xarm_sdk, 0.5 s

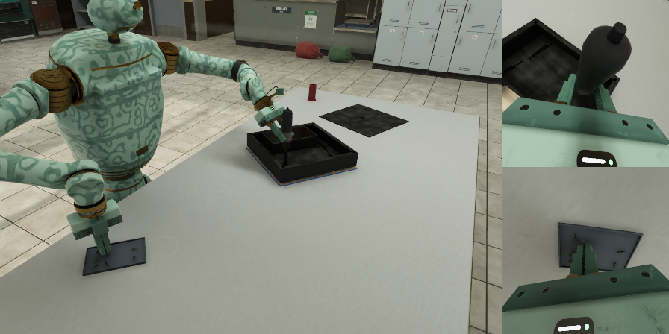R 434 -415 784, 2 1 -100, 39 92 1, 2. L 647 219 892, 74 -13 -66, -19 -98 -2, 35. Base. Camera 1088 -805 1407, -43 75 -50, 87 50 0
right.set_servo_cartesian([434.2, -414.5, 784.1, 179.3, 0.7, 156.8])
right.set_gripper_position(12)
left.set_servo_cartesian([646.7, 219.0, 892.5, -178.6, -48.7, -12.0])
left.set_gripper_position(269)
base.move(0.0, 0.0, 0.0)

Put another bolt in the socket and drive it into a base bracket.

right.set_servo_cartesian([438.6, -368.5, 820.4, 173.5, 10.2, 184.5])
right.set_gripper_position(0)
left.set_servo_cartesian([644.8, 215.8, 947.3, -178.6, -48.3, -13.0])
left.set_gripper_position(199)
